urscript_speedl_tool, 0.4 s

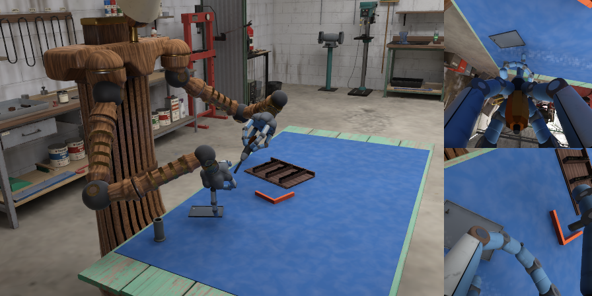R -18 751 1606, 22 77 60, 94 0 -34, 0, tips 0 -8 163, 118 0 176, 0 8 162, -119 0 175. L 109 608 1741, -52 62 -59, 73 68 6, 24, tips 0 21 179, 22 0 178, 0 -23 179, -21 0 178. Base. Camera 866, -1 33 94, 100 3 0

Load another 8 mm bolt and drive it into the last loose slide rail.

speedl(in_tool([0.000, 0.000, 0.000, 0.00, 0.00, 0.00]), a=5) # right
rq_move(255) # right
set_thumb([0.000, 0.000, 0.000]) # right
set_index([0.000, 0.000, 0.000]) # right
set_middle([0.000, 0.000, 0.000]) # right
set_ring([0.000, 0.000, 0.000]) # right
speedl(in_tool([0.007, -0.015, 0.092, 0.02, -0.01, 0.03]), a=5) # left
rq_move(243) # left
set_thumb([0.000, 0.000, 0.000]) # left
set_index([0.000, 0.000, 0.000]) # left
set_middle([0.000, 0.000, 0.000]) # left
set_ring([0.002, 0.002, 0.000]) # left
set_base([0.000, 0.000, 0.000])
